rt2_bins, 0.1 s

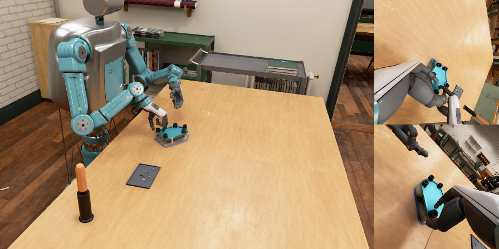R 414 -115 58, 0 0 -100, 100 7 0, 20, tips 16 22 124, 15 70 125, 7 44 68. L 451 10 154, 0 -100 0, -42 0 91, 25, tips 15 -19 124, 15 -74 125, 6 -43 74. Base. Camera 870 -1420 783, -21 87 -45, 97 26 4

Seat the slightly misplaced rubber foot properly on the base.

0 128 128 130 128 128 128 203 128 128 128 128 128 128 128 128 128 128 129 128 128 124 128 190 128 128 128 128 128 128 128 128 128 128 128 128
